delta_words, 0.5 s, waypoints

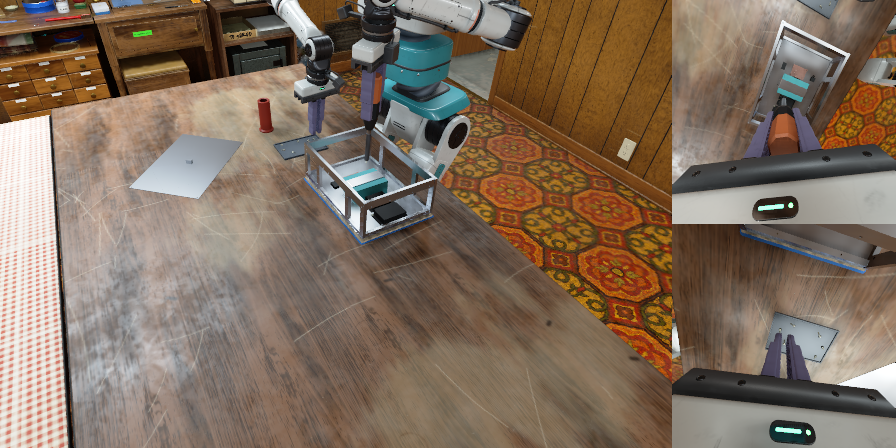R -63 699 1272, -8 99 10, -82 0 -58, 10. L 80 481 962, -2 100 6, 50 -4 86, 34. Base. Camera 1522, 0 65 76, 100 0 0

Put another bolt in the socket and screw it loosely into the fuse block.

R right 2 down 8 away 11 tipaway 4 ccw 1 tipleft 2 open 1 L right 4 down 78 near 21 tipnear 3 tipright 1 close 10 B500500500
